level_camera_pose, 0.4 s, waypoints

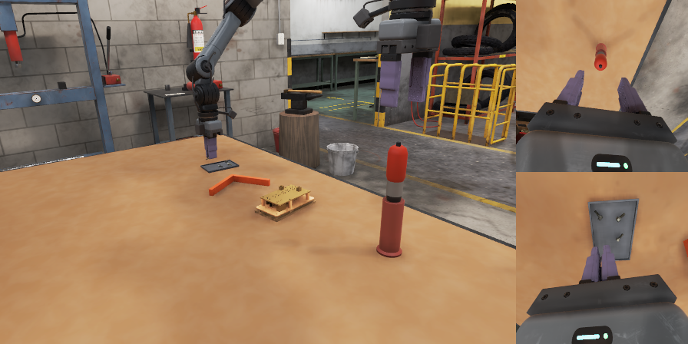R -178 355 1207, -1 100 0, 60 0 -80, 8. L 246 97 628, 0 100 0, 85 0 53, 62. Base. Camera 400, -1 33 94, 100 4 0
R455589552499600500560500420008 L561524407500600500585500553062 B500500500

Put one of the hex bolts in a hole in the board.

R461579546495600492578499438000
